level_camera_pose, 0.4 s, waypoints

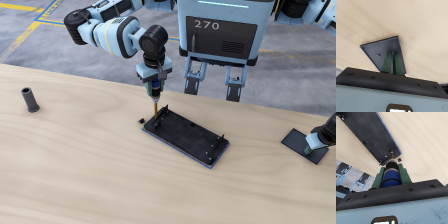R -41 756 828, 0 100 1, -84 0 -54, 35. L 526 942 705, -7 97 25, -96 0 -29, 8. Base. Camera 959, 0 72 69, 100 -1 0
R490689457500600501416500446035 L631735426493597525404500471008 B500500500

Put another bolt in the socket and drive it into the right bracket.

R490689457500600501416500446025 L631736426493597525404500471005
